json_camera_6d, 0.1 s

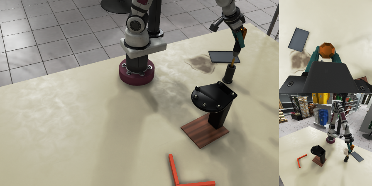R 427 -215 1181, 46 55 70, 24 68 -69, 30. Camera 871, 2 -72 -69
{"arm": {"position": [0.427, -0.215, 1.181], "rotation": [0.852, -0.490, -0.182, 0.242, 0.679, -0.694], "gripper": 0.030}}

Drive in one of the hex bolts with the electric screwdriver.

{"arm": {"position": [0.427, -0.235, 1.158], "rotation": [0.854, -0.480, -0.203, 0.216, 0.681, -0.700], "gripper": 0.000}}
